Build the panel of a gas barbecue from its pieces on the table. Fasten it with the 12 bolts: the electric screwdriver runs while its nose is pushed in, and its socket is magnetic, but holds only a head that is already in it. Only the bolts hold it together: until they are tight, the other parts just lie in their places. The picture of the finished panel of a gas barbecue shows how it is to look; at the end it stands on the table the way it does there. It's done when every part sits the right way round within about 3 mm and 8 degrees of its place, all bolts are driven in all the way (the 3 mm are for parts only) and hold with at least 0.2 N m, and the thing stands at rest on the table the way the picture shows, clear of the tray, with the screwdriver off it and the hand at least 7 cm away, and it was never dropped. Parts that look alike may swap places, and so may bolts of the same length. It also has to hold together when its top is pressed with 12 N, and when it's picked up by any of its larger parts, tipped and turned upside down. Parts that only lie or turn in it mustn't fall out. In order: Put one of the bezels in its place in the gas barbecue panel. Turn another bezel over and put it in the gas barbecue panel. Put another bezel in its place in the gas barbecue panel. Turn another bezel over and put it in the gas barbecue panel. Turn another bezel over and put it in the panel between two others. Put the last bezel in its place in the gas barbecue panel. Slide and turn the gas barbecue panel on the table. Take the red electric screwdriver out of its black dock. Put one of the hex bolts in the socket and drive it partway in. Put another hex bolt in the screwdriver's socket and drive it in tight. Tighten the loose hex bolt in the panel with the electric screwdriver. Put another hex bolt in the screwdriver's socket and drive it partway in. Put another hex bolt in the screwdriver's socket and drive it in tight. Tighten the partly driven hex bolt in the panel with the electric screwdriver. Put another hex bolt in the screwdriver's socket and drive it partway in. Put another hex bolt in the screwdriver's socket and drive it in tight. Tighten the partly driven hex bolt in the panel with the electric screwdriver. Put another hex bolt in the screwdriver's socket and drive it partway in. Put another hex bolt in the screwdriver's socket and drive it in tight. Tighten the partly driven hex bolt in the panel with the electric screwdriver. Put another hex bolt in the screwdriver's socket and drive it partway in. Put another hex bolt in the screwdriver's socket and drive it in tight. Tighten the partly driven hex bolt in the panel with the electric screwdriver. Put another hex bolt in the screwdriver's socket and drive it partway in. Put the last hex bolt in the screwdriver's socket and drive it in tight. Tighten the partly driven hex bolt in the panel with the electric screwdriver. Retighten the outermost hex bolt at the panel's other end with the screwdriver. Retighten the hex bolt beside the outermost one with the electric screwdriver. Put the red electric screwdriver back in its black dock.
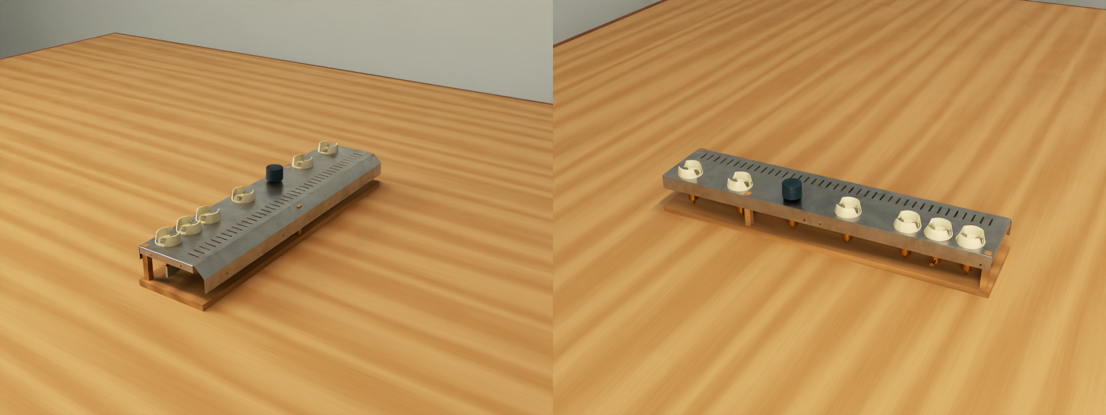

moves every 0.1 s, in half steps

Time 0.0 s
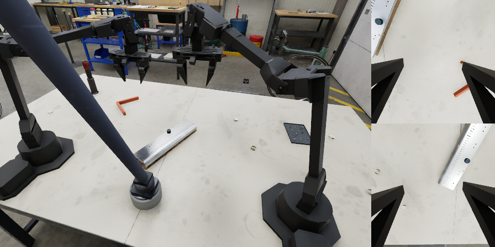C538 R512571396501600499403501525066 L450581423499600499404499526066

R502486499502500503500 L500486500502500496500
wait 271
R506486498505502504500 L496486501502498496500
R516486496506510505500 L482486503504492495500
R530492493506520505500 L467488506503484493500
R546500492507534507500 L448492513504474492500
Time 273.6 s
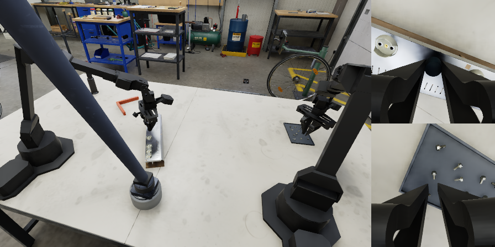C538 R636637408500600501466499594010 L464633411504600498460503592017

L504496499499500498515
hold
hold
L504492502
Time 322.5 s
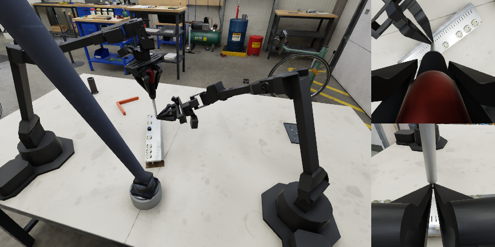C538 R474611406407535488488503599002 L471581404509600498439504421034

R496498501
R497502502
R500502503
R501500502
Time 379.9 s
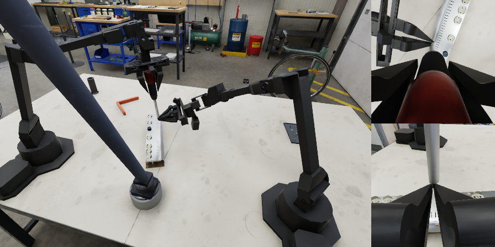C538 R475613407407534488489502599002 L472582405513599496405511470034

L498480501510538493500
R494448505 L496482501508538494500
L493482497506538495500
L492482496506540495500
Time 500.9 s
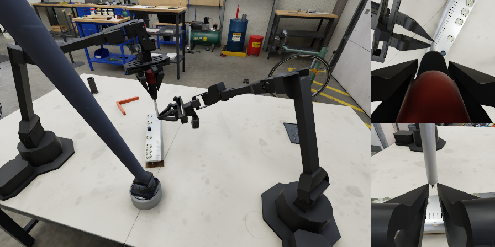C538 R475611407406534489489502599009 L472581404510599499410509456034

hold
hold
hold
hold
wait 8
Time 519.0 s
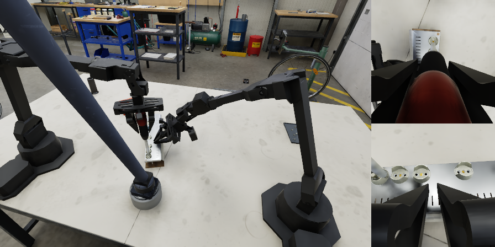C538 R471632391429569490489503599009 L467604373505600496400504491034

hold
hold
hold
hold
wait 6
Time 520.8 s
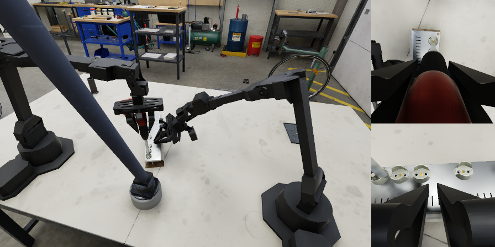C538 R471632391429569490489503599009 L467604373505600496400504491034

hold
hold
R503510498500500497500 L503490500500500497500
R506518495 L503496500
R508526494498500494500 L500506500501500502500
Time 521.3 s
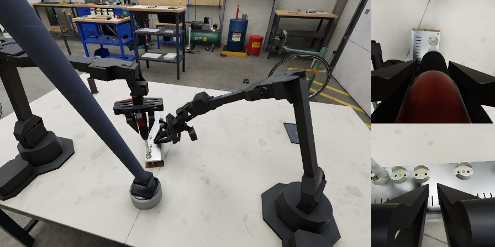C538 R471632391428569490489503599009 L467604373505600496400504491034

R511532492500498493500 L498516501501500504500
R511534492499498491500 L497518502
R511536492 L497516502501500504500
hold
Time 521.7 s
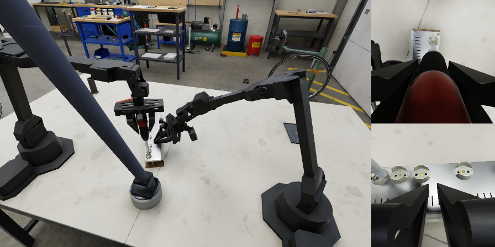C538 R471632391428569490489503599009 L467605373504600496400504491034

hold
hold
hold
hold
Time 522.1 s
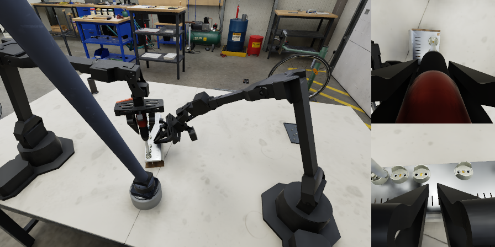C538 R471632391428569490489503599009 L467605373504600496400504492034

L497512502
hold
L498512501
hold
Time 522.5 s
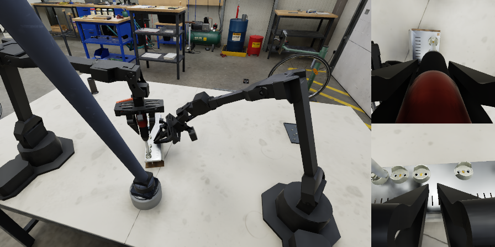C538 R471632391428569490489503599009 L467605373504600496400504492034

hold
hold
hold
hold
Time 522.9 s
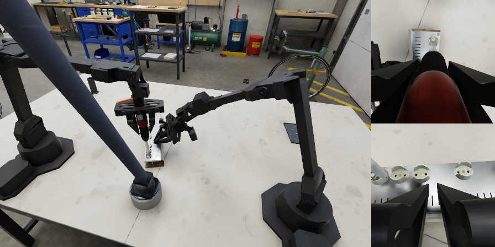C538 R471632391428569490489503599009 L467605373504600496400504492034

hold
L498510501
hold
L498512501
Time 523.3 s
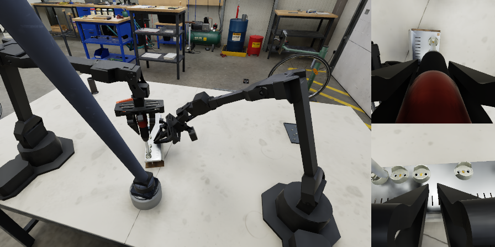C538 R471632391428569490489503599009 L467606373504600496400503492034

hold
hold
hold
hold
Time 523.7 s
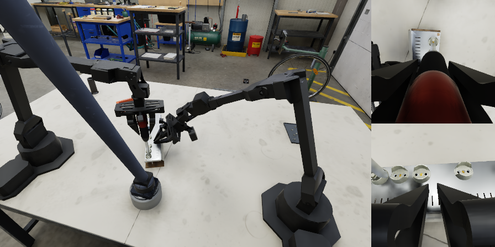C538 R471632391428569490489503599009 L467606373504600496400503491034

hold
hold
L500512500
hold
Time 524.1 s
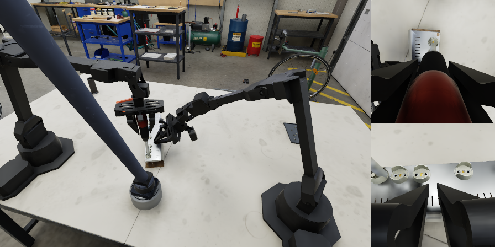C538 R471632391429569490489503599009 L467606373504600496400503491034

hold
hold
hold
hold
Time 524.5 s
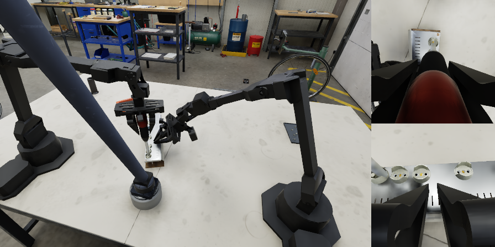C538 R471632391429569490489503599009 L467606373504600496400503491034

hold
hold
L503498500500500500500
L504470499500500493500
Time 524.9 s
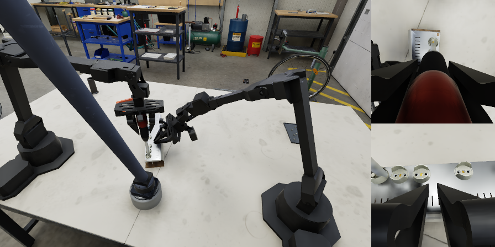C538 R471632391429569490489503599009 L467605373504600496400503491034

L506456498500500490500
L506452498499500488500
L506450498
L505444494
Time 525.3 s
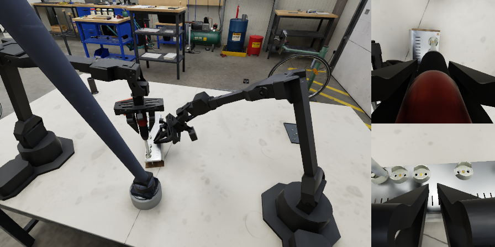C538 R471632391429569490489503599009 L467604373504600496400503491034

L507446490499500491500
L508456487500500493500
L508466484499500496500
L507472483
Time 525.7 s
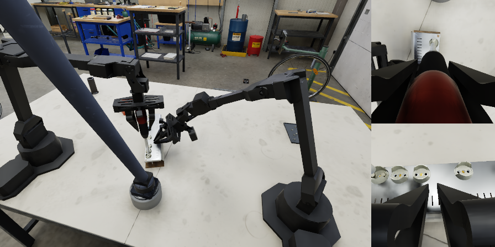C538 R471632391429569491489503599009 L467600371504600496400504491034

L507478485
L506482488
hold
hold
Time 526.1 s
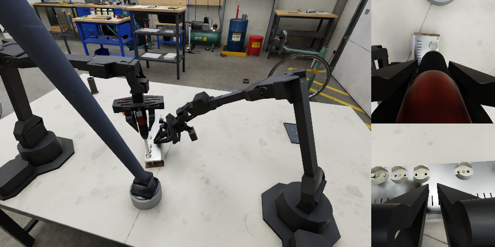C538 R471632391429569491489503599009 L467600370504600496400503491034

hold
hold
hold
hold
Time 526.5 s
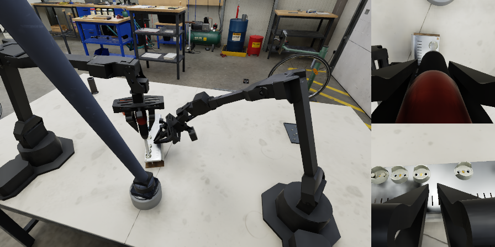C538 R471632391429569491489503599009 L467600370504600496400503491034

hold
hold
hold
hold
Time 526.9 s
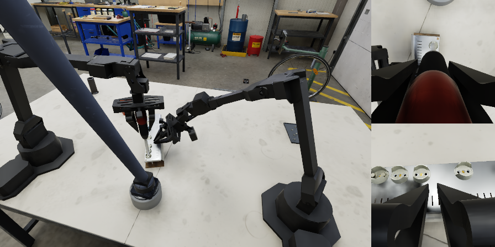C538 R471632391429569491489503599009 L467600370504600496400503491034

hold
hold
hold
hold
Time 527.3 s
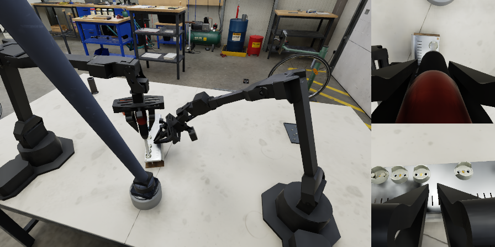C538 R471632391429569491489503599009 L467600370504600496400503491034

hold
hold
hold
hold
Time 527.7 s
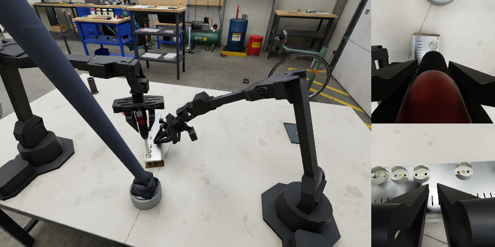C538 R471632391429569491489503599009 L467600370504600496400503491034

hold
hold
hold
hold
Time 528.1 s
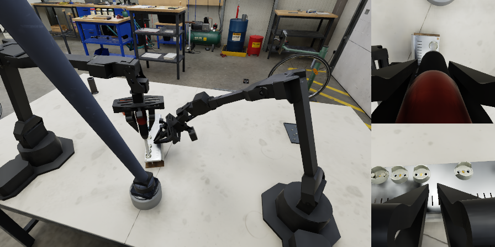C538 R471632391429569491489503599009 L467600370504600496400503491034

hold
hold
hold
hold
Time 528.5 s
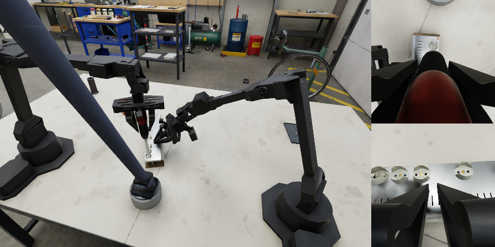C538 R471632391429569491489503599009 L467600370504600496400503491034

hold
hold
hold
L503484498
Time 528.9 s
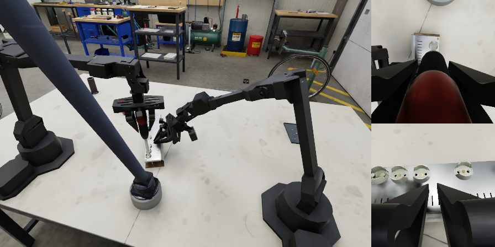C538 R471632391429569491489503599009 L467600370504600496400503491034

L502488499
L498490501
hold
L498488501
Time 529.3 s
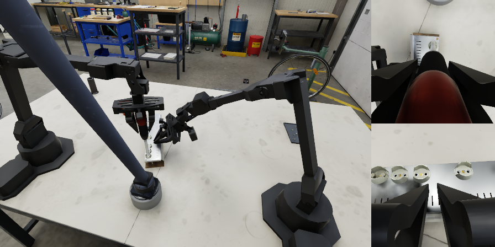C538 R471632391429569491489503599009 L467601370503600496400503491034

hold
hold
hold
hold
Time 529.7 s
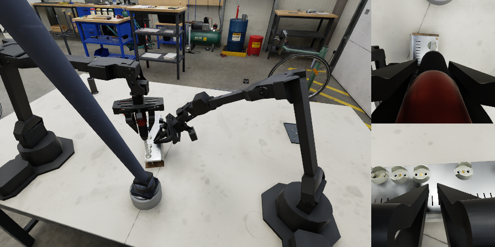C538 R471632391429569491489503599009 L467602370503600496400503491034

hold
hold
hold
hold
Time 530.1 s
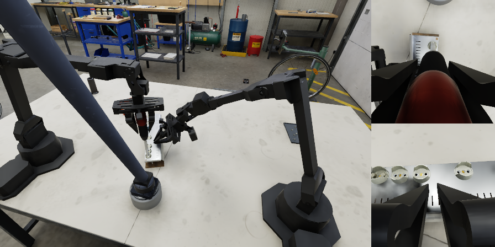C538 R471632391429569491489503599009 L467602370503600496400503491034

hold
hold
hold
hold
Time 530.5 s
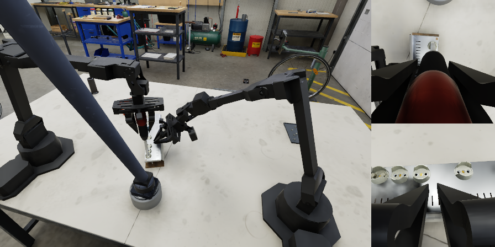C538 R471632391429569491489503599009 L467602370503600496400503491034

hold
hold
hold
hold
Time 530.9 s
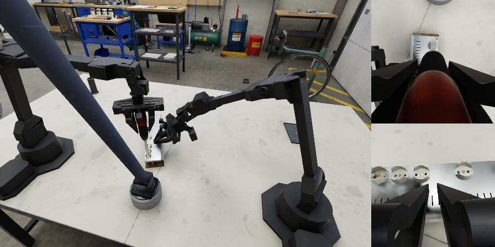C538 R471632391429569491489503599009 L467602370503600496400503491034

hold
hold
hold
hold
